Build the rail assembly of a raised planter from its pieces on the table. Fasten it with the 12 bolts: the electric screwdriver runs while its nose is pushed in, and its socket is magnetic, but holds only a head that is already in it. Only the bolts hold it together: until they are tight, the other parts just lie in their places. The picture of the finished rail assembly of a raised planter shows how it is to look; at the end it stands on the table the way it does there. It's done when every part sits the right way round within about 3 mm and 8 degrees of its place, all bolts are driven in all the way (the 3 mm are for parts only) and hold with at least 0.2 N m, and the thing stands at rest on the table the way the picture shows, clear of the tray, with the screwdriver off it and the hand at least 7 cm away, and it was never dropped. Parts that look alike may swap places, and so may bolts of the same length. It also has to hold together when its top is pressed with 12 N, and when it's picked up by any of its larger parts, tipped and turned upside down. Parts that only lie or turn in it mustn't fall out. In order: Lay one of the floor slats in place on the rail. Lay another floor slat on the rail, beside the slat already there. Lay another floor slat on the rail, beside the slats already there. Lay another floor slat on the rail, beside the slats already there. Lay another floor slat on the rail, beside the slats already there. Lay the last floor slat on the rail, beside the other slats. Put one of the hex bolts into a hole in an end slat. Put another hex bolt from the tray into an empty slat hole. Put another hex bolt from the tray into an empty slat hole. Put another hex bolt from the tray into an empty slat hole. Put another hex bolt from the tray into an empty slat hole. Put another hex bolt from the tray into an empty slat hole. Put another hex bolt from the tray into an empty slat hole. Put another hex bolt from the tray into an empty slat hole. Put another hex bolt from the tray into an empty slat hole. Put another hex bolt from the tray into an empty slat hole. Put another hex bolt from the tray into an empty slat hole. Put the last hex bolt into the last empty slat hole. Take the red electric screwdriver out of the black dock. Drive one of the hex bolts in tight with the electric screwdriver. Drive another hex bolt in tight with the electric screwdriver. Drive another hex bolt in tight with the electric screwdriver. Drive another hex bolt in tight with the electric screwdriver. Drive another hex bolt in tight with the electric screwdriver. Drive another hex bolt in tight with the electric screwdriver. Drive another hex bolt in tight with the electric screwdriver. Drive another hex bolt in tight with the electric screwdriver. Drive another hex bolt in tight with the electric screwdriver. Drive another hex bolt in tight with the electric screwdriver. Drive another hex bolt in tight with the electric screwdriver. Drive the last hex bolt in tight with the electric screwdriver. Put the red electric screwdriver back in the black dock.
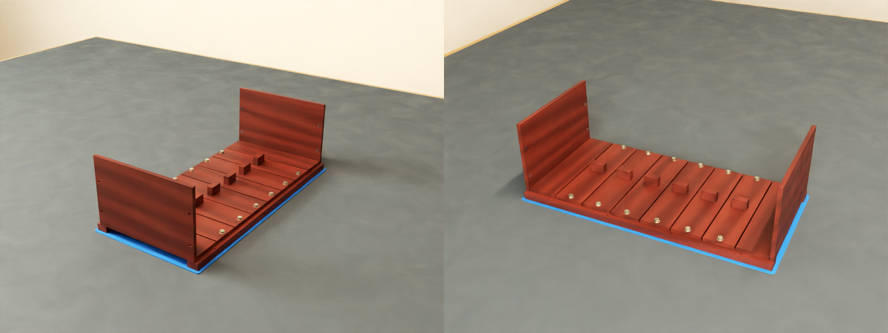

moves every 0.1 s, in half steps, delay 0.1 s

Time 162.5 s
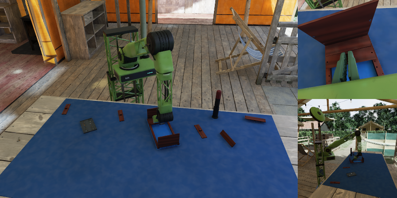C534 R510773580482570569597501524007e513614553

hold
R500504500
hold
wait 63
R498502500500500500514
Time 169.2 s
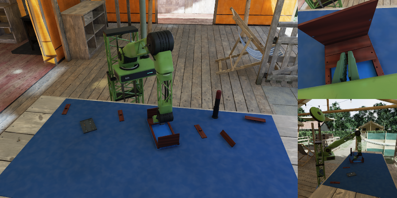C534 R510773580482570569597501524007e513615553

R498502500500500500507
hold
hold
hold
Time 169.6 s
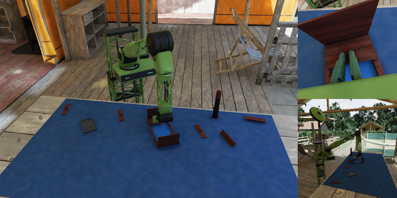C534 R510773580482570569597501524014e513615553

R500496500
R500488500
R500482500
R502478498
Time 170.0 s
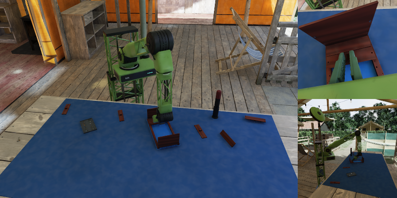C534 R510771580482570569597501524014e512613554

R505466491
R509452481500500500540
R517444464500500500540
R527444447500500500540
